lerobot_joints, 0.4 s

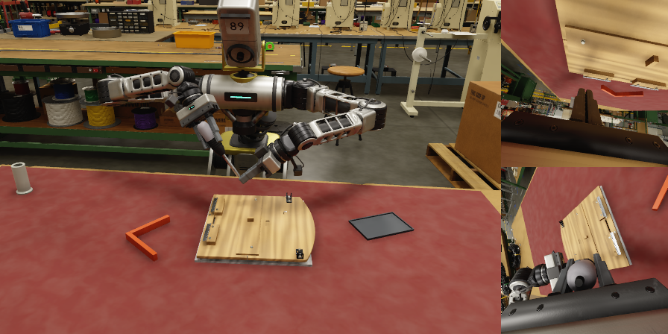R joints 100 38 -77 110 -94 67 -93, 473 -23 216, 43 50 -75, -4 -82 -57, 33. L joints 90 49 -91 99 -54 52 -52, 465 66 104, 2 -76 -65, 100 2 1, 2. Torso joints 254. Base. Camera 1506 226 628, -90 -12 -42, -14 99 0
{"right_j1.pos": 100.3, "right_j2.pos": 37.9, "right_j3.pos": -77.5, "right_j4.pos": 110.0, "right_j5.pos": -93.8, "right_j6.pos": 67.4, "right_j7.pos": -93.0, "right_grip.pos": 30, "left_j1.pos": 90.2, "left_j2.pos": 48.7, "left_j3.pos": -91.4, "left_j4.pos": 99.1, "left_j5.pos": -54.0, "left_j6.pos": 52.4, "left_j7.pos": -52.1, "left_grip.pos": 1, "t1.pos": 253.6, "forward.pos": 0.0, "left.pos": 0.0, "turn_left.pos": 0.0}

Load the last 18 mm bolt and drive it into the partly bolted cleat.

{"right_j1.pos": 96.6, "right_j2.pos": 41.0, "right_j3.pos": -75.6, "right_j4.pos": 111.7, "right_j5.pos": -93.4, "right_j6.pos": 60.8, "right_j7.pos": -110.2, "right_grip.pos": 21, "left_j1.pos": 88.8, "left_j2.pos": 42.3, "left_j3.pos": -89.1, "left_j4.pos": 87.2, "left_j5.pos": -46.6, "left_j6.pos": 66.5, "left_j7.pos": -60.6, "left_grip.pos": 0, "t1.pos": 253.7, "forward.pos": 0.0, "left.pos": 0.0, "turn_left.pos": 0.0}
